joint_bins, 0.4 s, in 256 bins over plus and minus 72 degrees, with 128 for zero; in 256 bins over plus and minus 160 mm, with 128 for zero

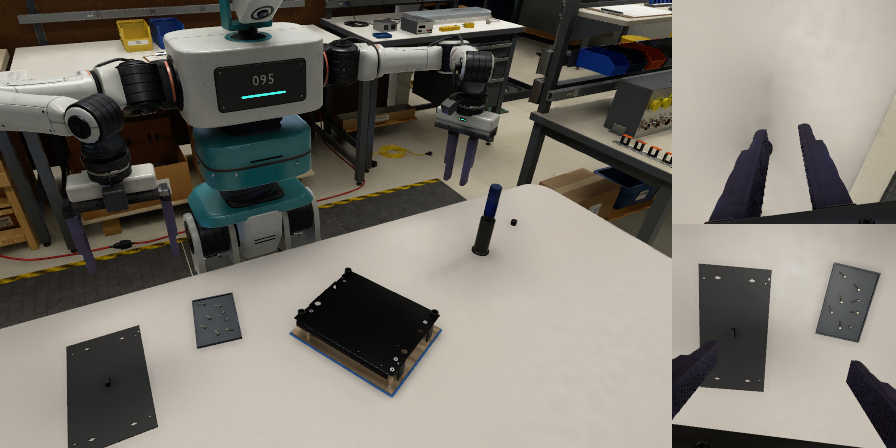R joints 119 76 -111 124 -80 93 -128, 352 -334 260, -1 0 -100, 9 100 0, 128. L joints 86 82 -75 117 -85 100 151, 368 390 260, 0 0 -100, -90 -43 0, 30. Torso joints 399. Base. Camera 1090 -322 782, -73 39 -57, 46 89 2

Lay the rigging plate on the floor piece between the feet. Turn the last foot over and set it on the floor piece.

125 114 130 120 131 125 125 255 128 141 130 132 131 129 128 60 122 134 128 126
